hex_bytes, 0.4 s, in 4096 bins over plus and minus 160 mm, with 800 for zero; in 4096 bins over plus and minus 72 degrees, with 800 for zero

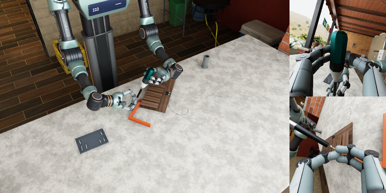R -49 861 841, 81 40 42, -7 79 -61, 0, tips 0 -5 128, 12 3 130, -12 3 130. L 20 705 853, -65 -38 -65, -62 -23 75, 27, tips 0 23 145, 12 -21 147, -12 -21 146. Base. Camera 964, 0 70 71, 100 0 0

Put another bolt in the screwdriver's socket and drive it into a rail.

81F7D87F8800800800FFF800800800800800800800800800800800800800800800E78800800800800800800800800800800800800
